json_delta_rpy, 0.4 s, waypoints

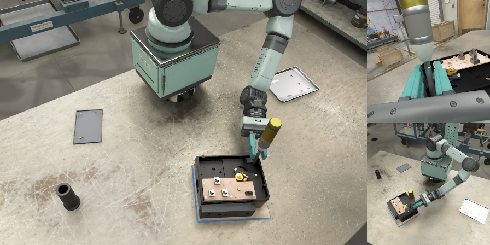R 473 -7 116, 78 -63 -5, -63 -78 -2, 24. Camera 662 -489 829, -46 40 -80, 57 82 8

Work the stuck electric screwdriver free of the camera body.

{"arm": {"position": {"x": -0.6, "y": -1.3, "z": 0.0}, "rotation": {"roll": -0.4, "pitch": 0.6, "yaw": -21.6}}}
